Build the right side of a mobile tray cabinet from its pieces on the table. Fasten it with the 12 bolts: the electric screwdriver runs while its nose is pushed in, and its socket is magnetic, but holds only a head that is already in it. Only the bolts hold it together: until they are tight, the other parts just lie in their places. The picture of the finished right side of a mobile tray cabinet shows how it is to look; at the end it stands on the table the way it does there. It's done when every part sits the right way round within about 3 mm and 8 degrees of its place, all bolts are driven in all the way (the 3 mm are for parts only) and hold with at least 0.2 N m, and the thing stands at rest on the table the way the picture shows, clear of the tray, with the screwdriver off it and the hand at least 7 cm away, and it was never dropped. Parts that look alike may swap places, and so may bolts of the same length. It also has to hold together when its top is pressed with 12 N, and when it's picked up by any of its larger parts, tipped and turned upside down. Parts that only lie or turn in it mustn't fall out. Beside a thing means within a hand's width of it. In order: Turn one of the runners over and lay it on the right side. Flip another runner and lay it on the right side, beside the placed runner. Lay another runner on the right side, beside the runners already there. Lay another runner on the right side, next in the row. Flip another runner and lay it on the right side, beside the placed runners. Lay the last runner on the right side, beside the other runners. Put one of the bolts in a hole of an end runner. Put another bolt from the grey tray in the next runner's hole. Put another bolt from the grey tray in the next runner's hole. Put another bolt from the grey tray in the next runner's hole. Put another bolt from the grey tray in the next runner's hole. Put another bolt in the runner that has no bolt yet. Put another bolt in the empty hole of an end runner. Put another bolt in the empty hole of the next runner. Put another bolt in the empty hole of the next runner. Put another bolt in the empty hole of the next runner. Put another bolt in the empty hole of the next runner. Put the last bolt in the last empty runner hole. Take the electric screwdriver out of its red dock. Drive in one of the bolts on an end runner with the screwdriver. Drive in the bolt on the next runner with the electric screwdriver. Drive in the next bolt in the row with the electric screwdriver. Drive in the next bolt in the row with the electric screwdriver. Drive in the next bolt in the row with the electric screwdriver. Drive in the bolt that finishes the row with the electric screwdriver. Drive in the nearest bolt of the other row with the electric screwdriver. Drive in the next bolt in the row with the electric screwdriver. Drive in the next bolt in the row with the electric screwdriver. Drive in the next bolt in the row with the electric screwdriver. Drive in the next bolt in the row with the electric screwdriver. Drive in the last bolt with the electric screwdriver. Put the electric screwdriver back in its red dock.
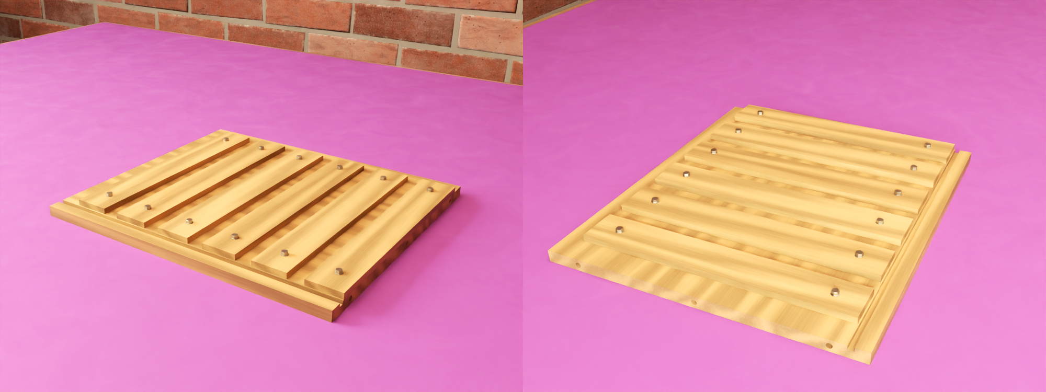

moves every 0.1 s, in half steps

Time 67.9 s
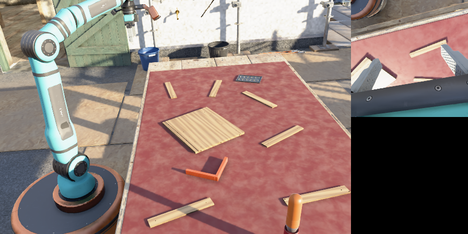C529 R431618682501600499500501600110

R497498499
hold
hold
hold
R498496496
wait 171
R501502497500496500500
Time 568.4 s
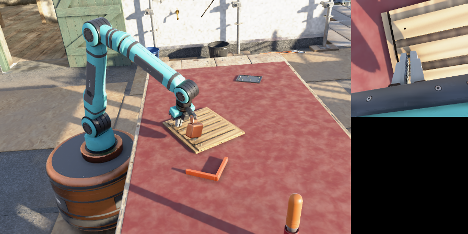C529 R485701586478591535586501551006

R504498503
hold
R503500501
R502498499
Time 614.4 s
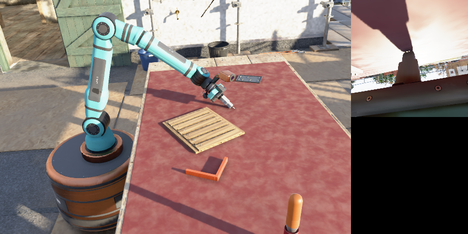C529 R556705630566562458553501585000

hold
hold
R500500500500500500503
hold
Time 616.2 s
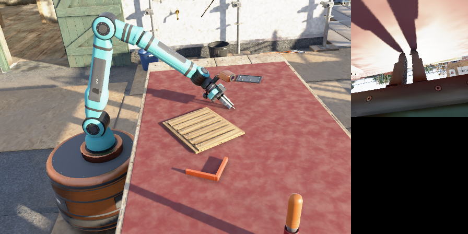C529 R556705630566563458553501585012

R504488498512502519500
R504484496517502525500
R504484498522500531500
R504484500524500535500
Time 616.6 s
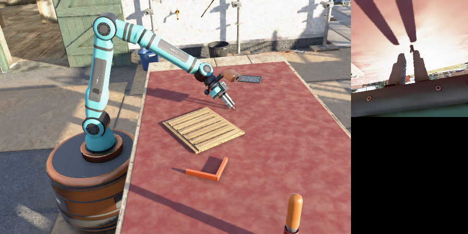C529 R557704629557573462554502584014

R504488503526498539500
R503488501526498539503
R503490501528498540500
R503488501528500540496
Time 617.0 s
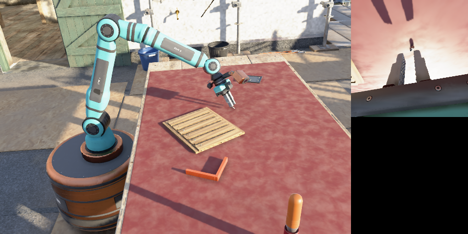C529 R557702628540587472554502584017

R503486501528500538500
R500486500524500535500
R500486500519498529500
R499488503512498521500
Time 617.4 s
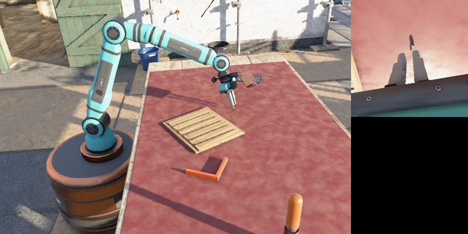C529 R558701628524596483554501584013

R499490503508500512500
hold
R500496500
hold
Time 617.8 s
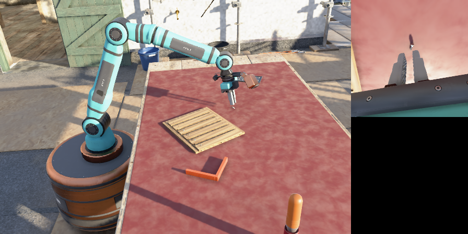C529 R558700628517598488554501584013

hold
hold
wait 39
R498498501499506498500
R498498501496514496500
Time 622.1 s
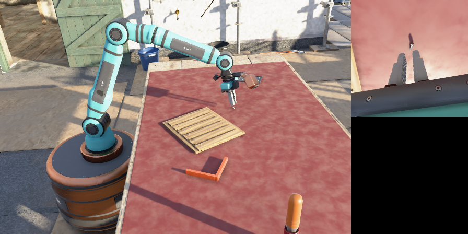C529 R558700628517598487555501584013

R501500502492524488500
R502500504488534486503
R502500504485542483500
R502500504482546482495
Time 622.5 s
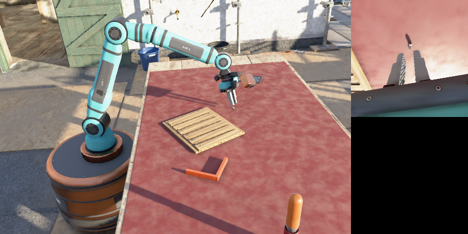C529 R558700628521595478569501572016

R502500504480546483500
R499500503478544482500
R497502504473536482500
R497502504467526478500
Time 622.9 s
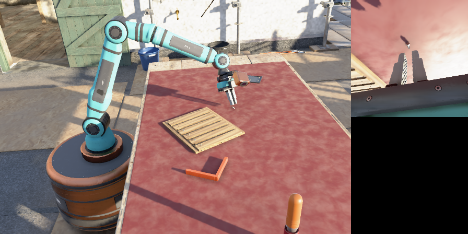C529 R559701629524589462584501555011

R499504503462514477500
R499504503456506475500
R498506501454502474500
R497506504456500475500
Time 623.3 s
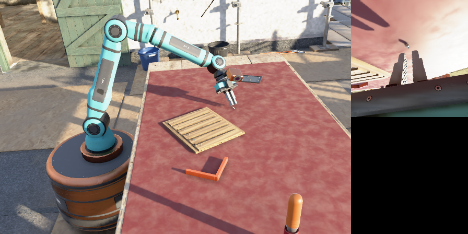C529 R559702629533575442586501551011

R497508504463500478500
R499510503471500483500
R501510502
R501510502
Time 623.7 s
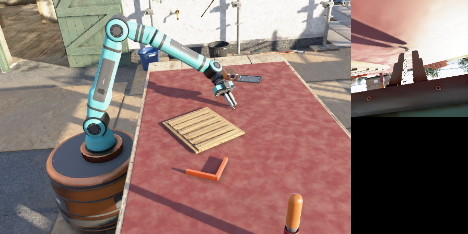C529 R559703630540563433586501551011

R498508501
R496506502
R498504501
R498502501
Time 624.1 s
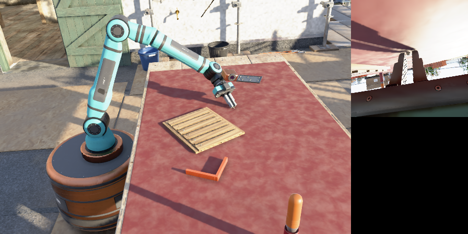C529 R559705630540562432586501551011

hold
R498500501
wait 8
R498498501
R500498500500500500489
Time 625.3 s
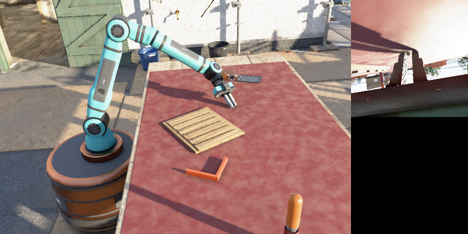C529 R559705630540561432586501551011

hold
hold
hold
hold
R498498501
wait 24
R497496499
R494486496503498501500
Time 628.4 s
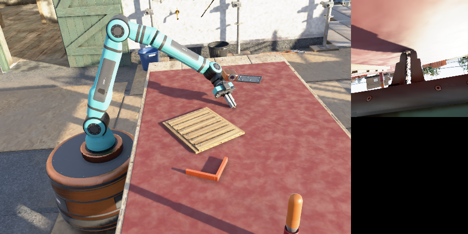C529 R559705630540561432586501551006

R488472493505496502500
R473452482509490505500
R455440473515484508500
R432440462520476514500
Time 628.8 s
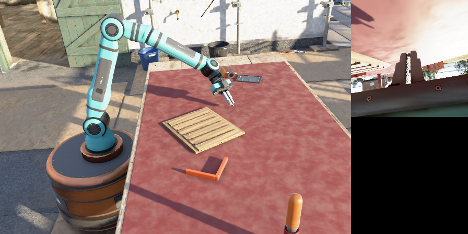C529 R555699627541566437583501556006

R413446454524472517500
R402460446528468520500
R397472439528468522500
R396482438528466524500
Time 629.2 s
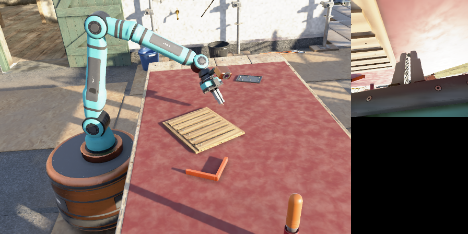C529 R540693618542578454573501568006

R395490436526466525500
R393494437525466528500
R392498435523466529500
R390498436523466529500
